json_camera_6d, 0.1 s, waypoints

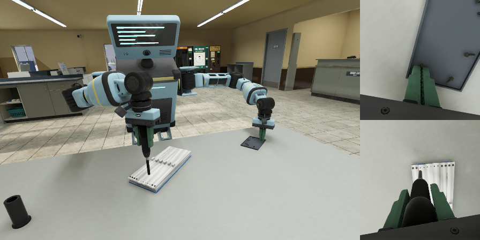R -123 80 620, 3 95 30, -93 -8 36, 34. L 484 109 1037, 5 95 31, -80 -15 59, 2. Base. Camera 474, -4 -95 -32
{"right": {"position": [-0.123, 0.080, 0.620], "rotation": [-0.362, 0.289, -0.886, -0.932, -0.078, 0.355], "gripper": 0.034}, "left": {"position": [0.484, 0.109, 1.037], "rotation": [-0.604, 0.273, -0.749, -0.796, -0.148, 0.587], "gripper": 0.002}, "base": [0.000, 0.000, 0.000]}

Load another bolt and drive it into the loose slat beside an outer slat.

{"right": {"position": [-0.123, 0.079, 0.620], "rotation": [-0.361, 0.299, -0.883, -0.932, -0.077, 0.355], "gripper": 0.000}, "left": {"position": [0.472, 0.084, 1.022], "rotation": [-0.604, 0.272, -0.749, -0.795, -0.146, 0.589], "gripper": 0.000}, "base": [0.000, 0.000, 0.000]}
